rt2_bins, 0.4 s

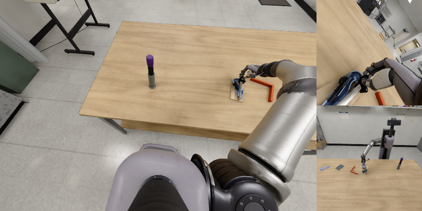R 620 -445 57, 3 0 -100, 99 11 3, 5, tips 12 31 104, 20 48 105, 5 48 105, -8 36 47. Base. Head 8 64. Camera 112 6 566, 43 6 -90, 14 -99 0

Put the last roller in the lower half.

0 128 128 124 128 128 128 255 128 128 128 128 128 128 128 128 128 128 128 128 128 128 128 128 128
